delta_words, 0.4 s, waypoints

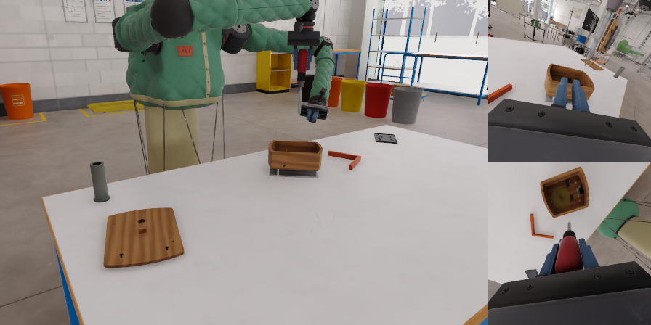R 210 113 1324, 0 100 0, -98 0 17, 35. L 269 316 1394, -31 8 -95, -95 -10 30, 10. Camera 477, 0 34 94, 100 -1 0

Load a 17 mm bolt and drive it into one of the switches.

R left 31 down 48 near 94 tipaway 0 close 35 L right 88 down 19 away 53 tipaway 3 ccw 24 tipleft 6
